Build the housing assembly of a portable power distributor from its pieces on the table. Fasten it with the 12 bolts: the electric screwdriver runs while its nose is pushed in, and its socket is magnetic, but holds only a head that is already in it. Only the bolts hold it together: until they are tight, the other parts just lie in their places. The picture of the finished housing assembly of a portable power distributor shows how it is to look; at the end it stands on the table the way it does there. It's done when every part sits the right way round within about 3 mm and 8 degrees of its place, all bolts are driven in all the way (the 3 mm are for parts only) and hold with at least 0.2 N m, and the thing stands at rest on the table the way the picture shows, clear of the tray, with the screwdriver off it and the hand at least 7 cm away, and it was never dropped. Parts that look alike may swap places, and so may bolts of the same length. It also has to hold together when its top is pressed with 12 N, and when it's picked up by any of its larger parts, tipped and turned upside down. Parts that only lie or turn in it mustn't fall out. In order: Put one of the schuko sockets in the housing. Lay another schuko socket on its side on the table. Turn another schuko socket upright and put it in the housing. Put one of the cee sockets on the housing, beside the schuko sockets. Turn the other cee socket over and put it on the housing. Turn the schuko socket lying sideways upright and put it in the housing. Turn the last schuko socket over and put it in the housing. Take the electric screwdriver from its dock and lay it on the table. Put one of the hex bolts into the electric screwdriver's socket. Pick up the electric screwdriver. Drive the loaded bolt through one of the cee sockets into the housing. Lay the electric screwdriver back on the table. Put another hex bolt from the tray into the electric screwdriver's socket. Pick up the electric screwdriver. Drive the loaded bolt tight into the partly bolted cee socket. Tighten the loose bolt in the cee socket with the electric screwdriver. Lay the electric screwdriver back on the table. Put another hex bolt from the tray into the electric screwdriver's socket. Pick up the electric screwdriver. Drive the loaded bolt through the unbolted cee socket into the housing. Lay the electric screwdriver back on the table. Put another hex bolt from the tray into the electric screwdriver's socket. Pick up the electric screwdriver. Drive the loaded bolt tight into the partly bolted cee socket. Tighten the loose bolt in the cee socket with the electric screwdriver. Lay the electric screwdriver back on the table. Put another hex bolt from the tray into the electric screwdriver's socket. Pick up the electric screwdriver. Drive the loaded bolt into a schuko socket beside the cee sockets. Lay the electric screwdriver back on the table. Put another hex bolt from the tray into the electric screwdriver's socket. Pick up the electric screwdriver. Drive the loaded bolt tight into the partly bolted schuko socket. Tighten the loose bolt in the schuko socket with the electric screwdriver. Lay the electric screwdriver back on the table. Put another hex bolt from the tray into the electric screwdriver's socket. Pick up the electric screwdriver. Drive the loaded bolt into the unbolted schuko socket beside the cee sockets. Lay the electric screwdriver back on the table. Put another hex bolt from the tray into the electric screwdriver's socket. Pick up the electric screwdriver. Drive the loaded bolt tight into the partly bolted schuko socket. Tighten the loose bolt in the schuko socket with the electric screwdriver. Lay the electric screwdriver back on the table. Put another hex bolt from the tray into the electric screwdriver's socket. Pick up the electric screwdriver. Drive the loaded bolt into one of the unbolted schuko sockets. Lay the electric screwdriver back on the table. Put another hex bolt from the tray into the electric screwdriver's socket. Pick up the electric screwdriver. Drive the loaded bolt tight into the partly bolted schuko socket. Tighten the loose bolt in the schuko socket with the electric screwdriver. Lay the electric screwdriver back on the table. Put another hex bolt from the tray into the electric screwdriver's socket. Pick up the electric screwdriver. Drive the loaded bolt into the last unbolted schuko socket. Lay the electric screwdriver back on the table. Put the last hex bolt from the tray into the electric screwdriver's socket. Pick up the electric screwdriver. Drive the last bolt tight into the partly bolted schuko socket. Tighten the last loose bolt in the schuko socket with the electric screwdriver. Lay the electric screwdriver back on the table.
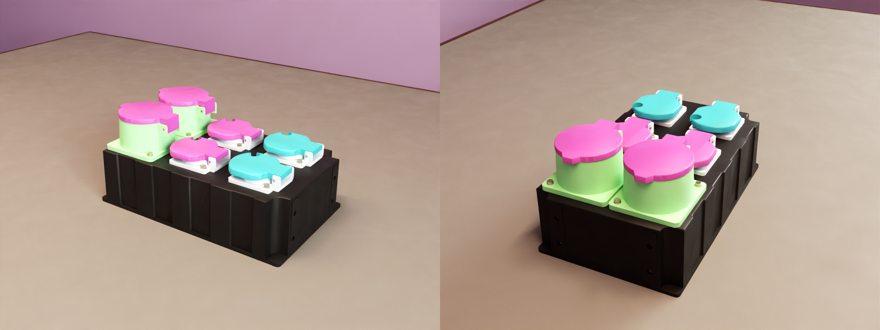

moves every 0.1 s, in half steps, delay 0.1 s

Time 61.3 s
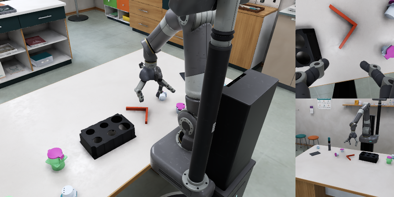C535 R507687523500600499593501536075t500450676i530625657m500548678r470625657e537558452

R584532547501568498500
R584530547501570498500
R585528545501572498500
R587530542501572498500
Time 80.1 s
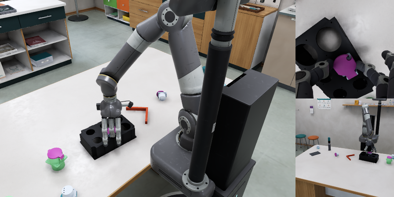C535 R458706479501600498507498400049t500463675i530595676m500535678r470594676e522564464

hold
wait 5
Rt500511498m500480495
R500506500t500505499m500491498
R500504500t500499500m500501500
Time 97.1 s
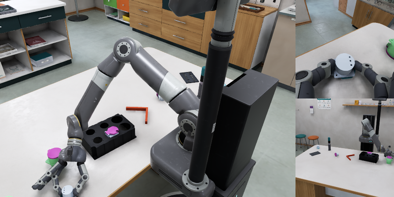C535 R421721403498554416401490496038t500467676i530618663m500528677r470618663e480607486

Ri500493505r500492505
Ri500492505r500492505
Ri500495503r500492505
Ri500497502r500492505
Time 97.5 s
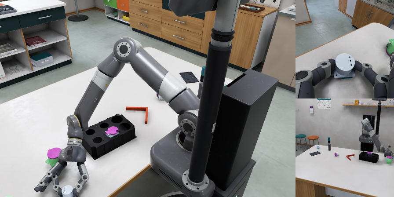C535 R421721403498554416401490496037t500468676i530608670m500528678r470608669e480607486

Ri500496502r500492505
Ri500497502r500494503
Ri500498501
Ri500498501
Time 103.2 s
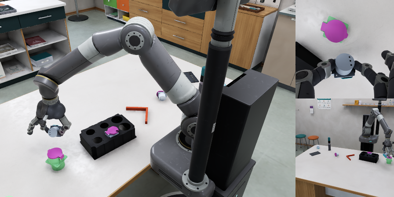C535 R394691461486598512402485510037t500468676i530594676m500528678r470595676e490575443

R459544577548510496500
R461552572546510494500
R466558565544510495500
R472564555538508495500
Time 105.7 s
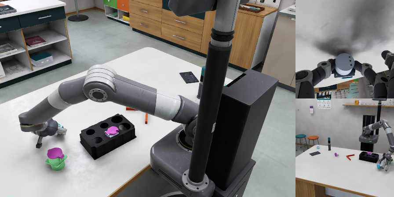C535 R381719490498576565402484515037t500468676i530594676m500528678r470595676e461609426

R497510500504502498500
R498512499504502498500
R498512499503502500500
R500508500
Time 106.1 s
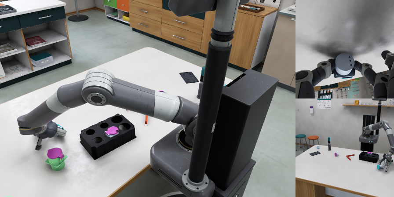C535 R380721489500575567402485516037t500468676i530594676m500528678r470595676e460612425

R500506503
hold
hold
R500500500
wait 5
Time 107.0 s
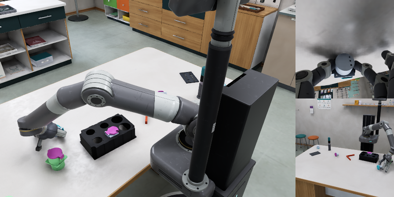C535 R380722490500574567403485516040t500466676i530594676m500529678r470595676e459614425

Rt500507498m500490497
Rt500499500m500499500
Rt500498500m500501500
Rt500497500m500502500
Rt500497500m500504500
Rt500492500i500509496m500509500r500509496
Rt500491500i500519490m500509500r500519490
Rt500494500i500520489r500519489
Rt500498500i500517488r500514490
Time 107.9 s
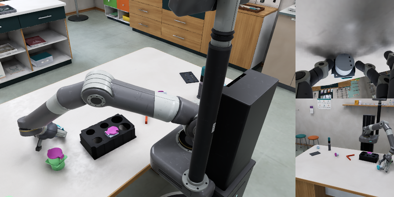C535 R380722490500574567403485516054t500460676i530603672m500537678r470604672e459614425

Ri500512490r500510492
R500492494i500509493r500510492
R500478484i500506495
R498468477
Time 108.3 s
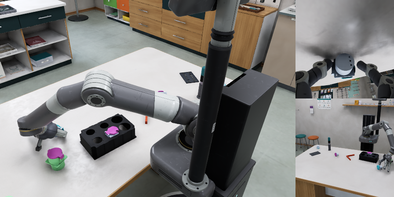C535 R380722489500574567403485516059t500458676i530622659m500540678r470620661e459613425

R499464476i500501499r500501499
R500474482
R501488490
Rr500502498
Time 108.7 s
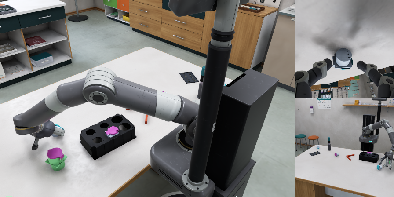C535 R380715484499574567403485516059t500458676i530624657m500540678r470623658e461609422

hold
hold
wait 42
R502492501
R503480500t500497500m500503500
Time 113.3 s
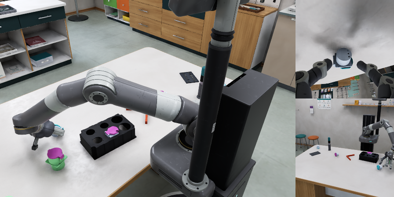C535 R380715484500574567403485516059t500458676i530625657m500540678r470623659e461609422

R503466503497500500500t500489500m500512500
R505456507490500502500t500489500
R507454516476500504500t500491500
R509456523462500508500
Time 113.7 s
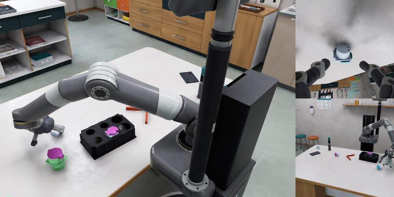C535 R380707485499578563403485517077t500449676i530625657m500550678r470623659e466601427

R510468532450500510500e537444586
R508482538440500512500e533460588
R509492542436500514500e528478597
R511496546432500516500e525494607
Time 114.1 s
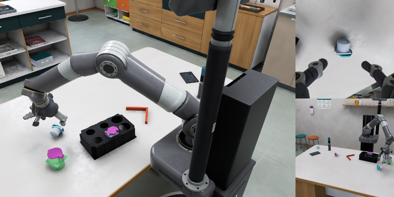C535 R382702490493593535404485522082t500446676i530625657m500551678r470623659e472593441

R511498549428500518500e520512613
R510500550424500520500e512534617
R511504549424500522500e505558619
R511512546430500522500
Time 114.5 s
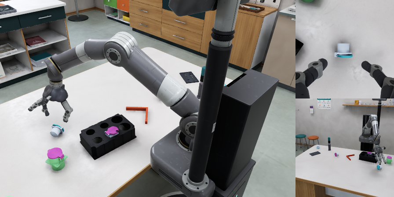C535 R384701500480596478405487530082t500446676i530625657m500551678r470623659e475598469

R509522539438500518500
R507530529452500514500
R506534518468500510500
R502534507484502507500
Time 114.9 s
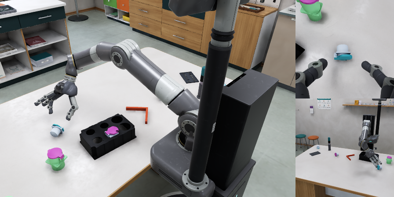C535 R386705506471579445407489534082t500446676i530625657m500551678r470623659e477612487

R500532503
R500526500497500500500
R498516499
hold
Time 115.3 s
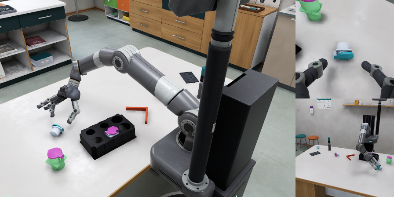C535 R386711507468573439407489535082t500446676i530625657m500551678r470623659e477620492

hold
hold
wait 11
R497508495
R493518489500502500500
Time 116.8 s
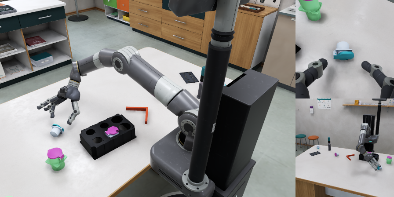C535 R386712507468573440407489535082t500446676i530625657m500551678r470623659e477620492

R491528482
R490530478
R488528477
R487524478
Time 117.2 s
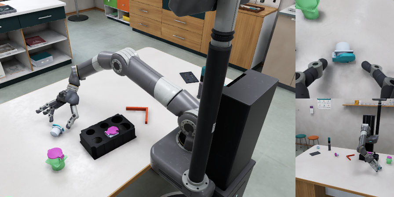C535 R384717503468573440407489536082t500446676i530625657m500551678r470623659e475622491

R491518482
R496510489
R501502496499502502500
R500500500
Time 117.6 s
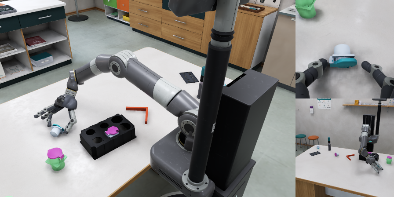C535 R382721500468573440407489536082t500446676i530625657m500551678r470623659e474623490

R499500502500500500500
hold
hold
Rt500505500m500496500r500502498
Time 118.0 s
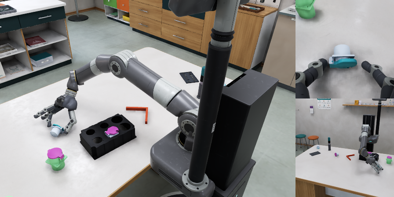C535 R382721499468573440408489536082t500446676i530625657m500551678r470623659e474623490

Rt500512500m500488500
Rt500512500m500488500
Rt500512500m500488500
Rt500499500m500499500
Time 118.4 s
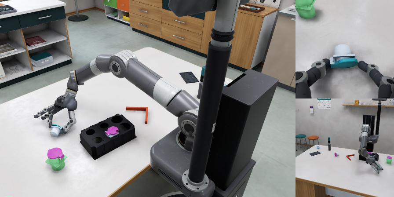C535 R382721500467573440408489536063t500456676i530625657m500541678r470622659e474623490

Rt500503499i500495504m500493498r500500499
Rt500508498i500493506m500485496r500496503
Rt500512498i500492506m500482496r500493506
Rt500515497i500492506m500480496r500494505
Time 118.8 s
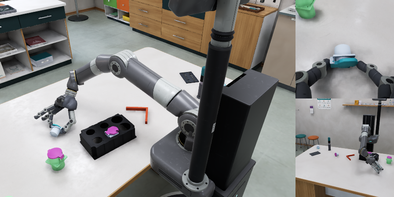C535 R382721500467573440408489536059t500456675i530618662m500539677r470615665e474623490

Ri500492506r500495503
Rt500515497i500492505r500496503
Ri500492505m500480496r500497502
Rt500514498i500492505
